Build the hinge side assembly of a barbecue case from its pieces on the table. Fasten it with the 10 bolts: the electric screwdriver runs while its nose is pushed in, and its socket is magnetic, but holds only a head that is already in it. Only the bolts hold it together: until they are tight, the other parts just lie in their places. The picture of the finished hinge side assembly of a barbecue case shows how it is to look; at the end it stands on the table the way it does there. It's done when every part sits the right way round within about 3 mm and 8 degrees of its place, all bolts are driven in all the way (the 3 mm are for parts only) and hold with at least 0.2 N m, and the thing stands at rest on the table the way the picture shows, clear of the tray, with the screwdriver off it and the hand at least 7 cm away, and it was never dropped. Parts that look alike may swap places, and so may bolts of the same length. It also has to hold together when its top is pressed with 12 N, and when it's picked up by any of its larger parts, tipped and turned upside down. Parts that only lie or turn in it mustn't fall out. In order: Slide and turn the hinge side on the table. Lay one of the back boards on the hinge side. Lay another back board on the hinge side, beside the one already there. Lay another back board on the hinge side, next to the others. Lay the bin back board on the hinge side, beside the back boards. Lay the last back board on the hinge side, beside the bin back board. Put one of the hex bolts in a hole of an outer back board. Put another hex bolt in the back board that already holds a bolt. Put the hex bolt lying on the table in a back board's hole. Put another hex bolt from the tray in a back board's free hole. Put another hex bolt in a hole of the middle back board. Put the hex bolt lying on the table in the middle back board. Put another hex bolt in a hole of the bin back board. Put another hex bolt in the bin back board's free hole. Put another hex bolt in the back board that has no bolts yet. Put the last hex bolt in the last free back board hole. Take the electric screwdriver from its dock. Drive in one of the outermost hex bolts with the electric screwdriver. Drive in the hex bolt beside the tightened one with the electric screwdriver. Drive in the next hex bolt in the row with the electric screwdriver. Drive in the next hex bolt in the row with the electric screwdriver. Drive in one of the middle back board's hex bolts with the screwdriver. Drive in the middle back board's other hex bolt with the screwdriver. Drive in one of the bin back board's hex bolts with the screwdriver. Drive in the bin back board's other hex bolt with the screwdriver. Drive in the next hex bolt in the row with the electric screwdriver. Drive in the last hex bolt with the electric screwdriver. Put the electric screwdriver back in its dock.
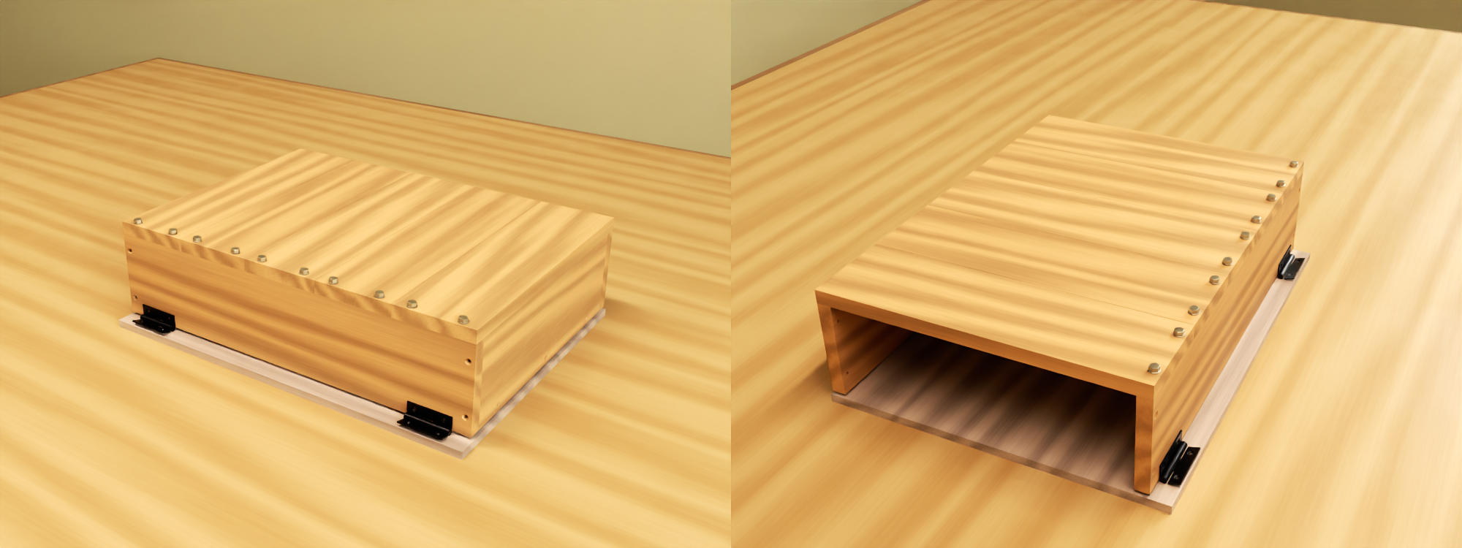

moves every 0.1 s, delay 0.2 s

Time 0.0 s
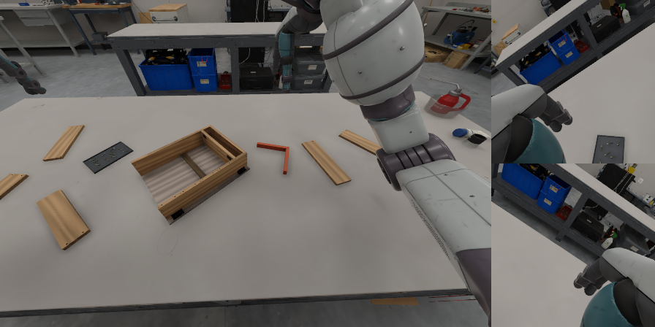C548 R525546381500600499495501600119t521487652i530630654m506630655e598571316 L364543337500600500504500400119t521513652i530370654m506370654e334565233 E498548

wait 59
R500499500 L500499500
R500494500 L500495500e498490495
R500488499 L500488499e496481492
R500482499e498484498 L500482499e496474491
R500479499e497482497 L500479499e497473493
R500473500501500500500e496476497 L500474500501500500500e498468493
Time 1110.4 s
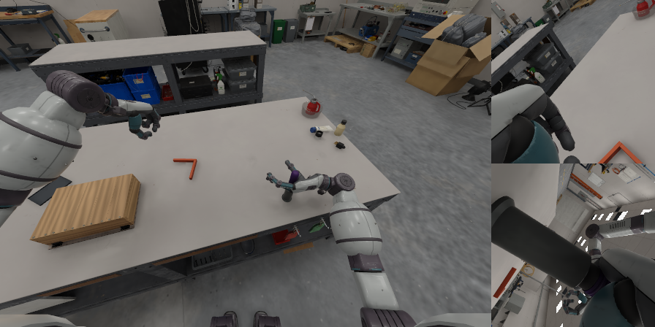C551 R536641360429494570430488429119t522488652i530627655m506629655e592649231 L405603376500600500475500403001t524457633i527426635m509446593e347592258 E500550

R502500498i501500500
R506500494t500503501i500499500
R512498488
R517494482
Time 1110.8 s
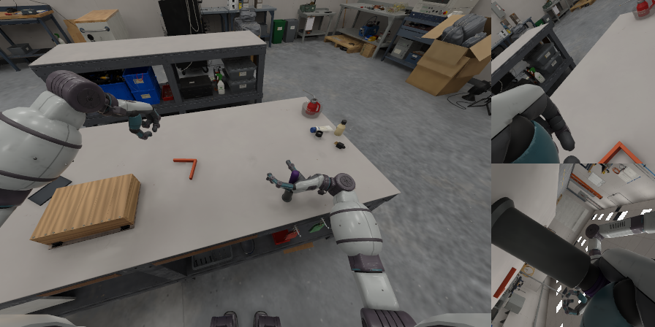C551 R537641359429494571430488429118t522488652i530627654m506627655e592649230 L405603376500600500475500403001t524457633i527426635m509446593e347592258 E500550

R517484482i500501500
R514473486
R509464492
R506459494e514494500
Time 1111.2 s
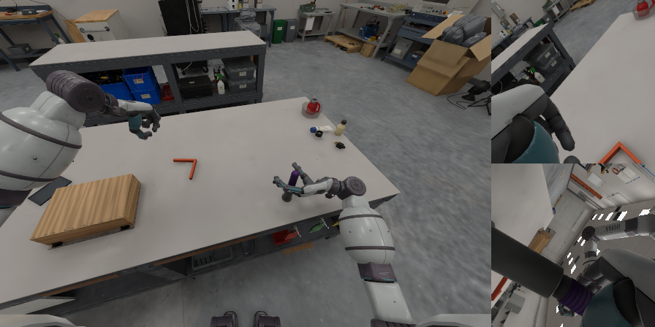C550 R543635353429494571430488429118t522489653i530628654m506627655e596648224 L405603376500600500475500403001t524457633i527426635m509446593e347592258 E500550

R505458495
R505460495
R504467496
R503476497
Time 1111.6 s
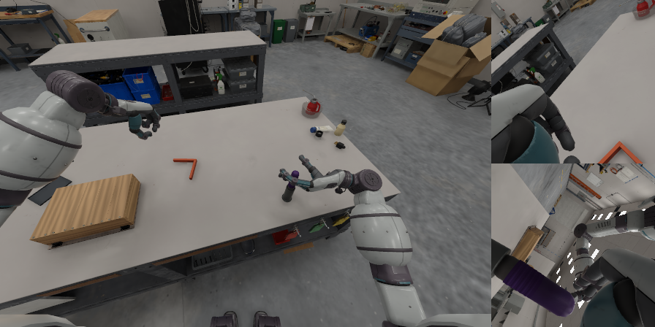C551 R545619350429495571430488429118t522489653i530627654m506627655e602646224 L405603376500600500475500403001t524457633i527426635m509446593e347592258 E500550

R502487499
R501495500
hold
hold
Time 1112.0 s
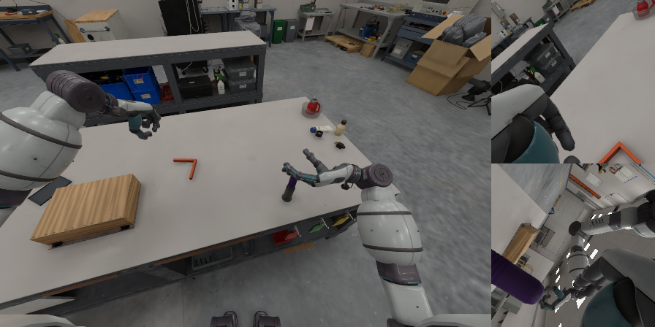C551 R546612349429495570430488429118t522489653i530627654m506627655e603645225 L405603376500600500475500403001t524457633i527426635m509446593e347592258 E500550

hold
hold
hold
hold
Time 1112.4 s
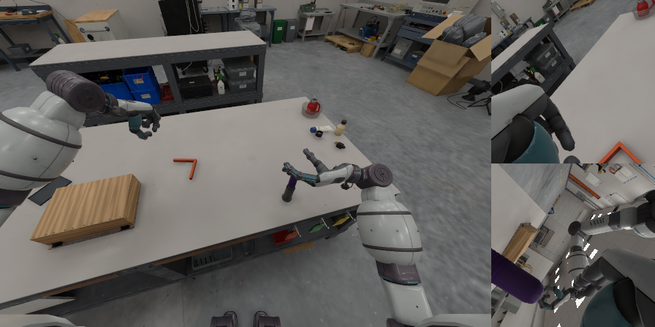C551 R546612349429494570431488429118t522489653i530627654m506627655e603645225 L405603376500600500475500403001t524457633i527426635m509446593e347592258 E500550

hold
hold
hold
hold
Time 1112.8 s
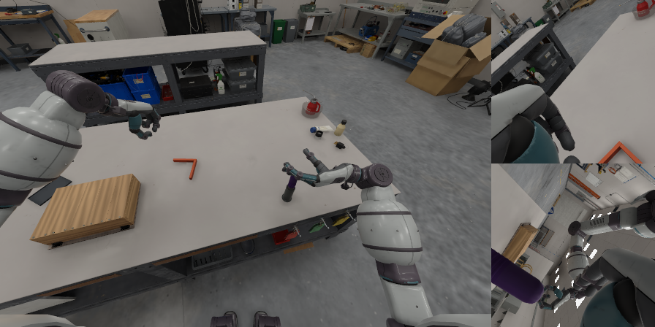C551 R546612349429494570431488429118t522489653i530627654m506627655e603645225 L405603376500600500475500403001t524457633i527426635m509446593e347592258 E500550

done
